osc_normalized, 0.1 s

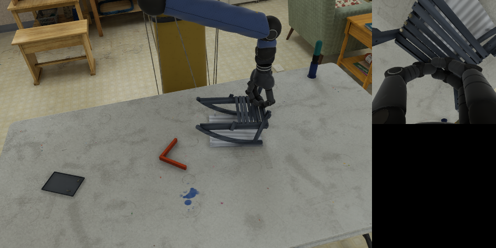R 710 193 143, 1 -1 -100, -91 -41 -1, 0, tips 0 -6 157, 15 3 158, -15 5 159. Base. Camera 1745 -294 1038, -74 11 -66, 21 98 -7

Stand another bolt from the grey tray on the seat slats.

[-0.001, -0.002, -0.014, 0.000, 0.000, 0.000, 1.00, 0.000, 0.000, 0.000, 0.000, 0.000, 0.000, 0.000, 0.000, 0.000, 0.000, 0.000, 0.000]
